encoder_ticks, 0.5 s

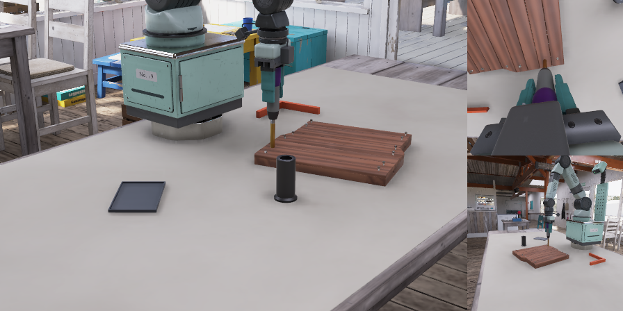R joints 4 28 5 138 -8 14 -6, 316 -32 157, 0 0 -100, 24 -97 0, 35. Camera 1287 -1265 583, -62 70 -34, 75 66 -1
2099,2366,2100,3623,1952,2208,1979,35

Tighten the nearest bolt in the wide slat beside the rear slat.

2093,2372,2095,3624,1950,2199,1982,25
